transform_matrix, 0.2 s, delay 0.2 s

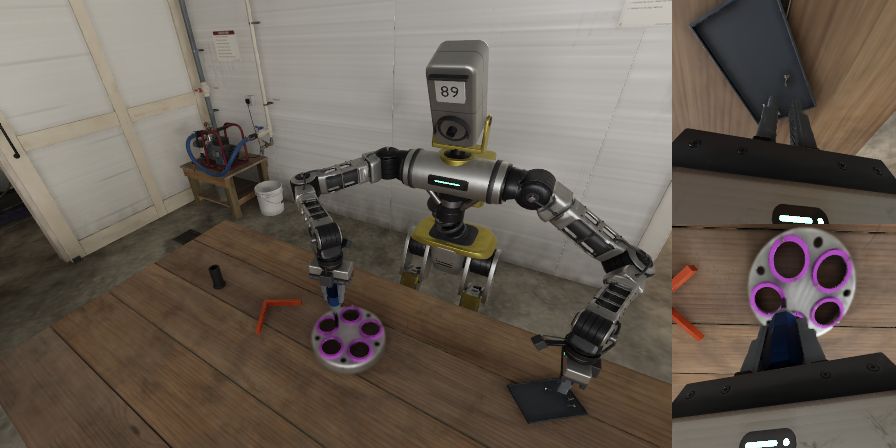R 479 -177 174, 0 0 -100, -25 97 0, 33. L 342 402 41, 0 0 -100, -100 -5 0, 15. Base. Camera 1021 246 854, -68 -50 -54, -55 83 -7
right matrix: -0.969 -0.248 0.000 0.479 -0.248 0.969 0.001 -0.177 0.000 0.001 -1.000 0.174; gripper: 0.033
left matrix: 0.048 -0.999 0.005 0.342 -0.999 -0.048 -0.002 0.402 0.002 -0.005 -1.000 0.041; gripper: 0.015
base: 0.000 0.000 0.000

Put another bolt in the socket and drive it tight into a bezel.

right matrix: -0.969 -0.247 0.001 0.480 -0.247 0.969 0.000 -0.177 -0.001 0.000 -1.000 0.173; gripper: 0.023
left matrix: 0.181 -0.983 0.005 0.342 -0.984 -0.181 -0.002 0.402 0.002 -0.005 -1.000 0.041; gripper: 0.011
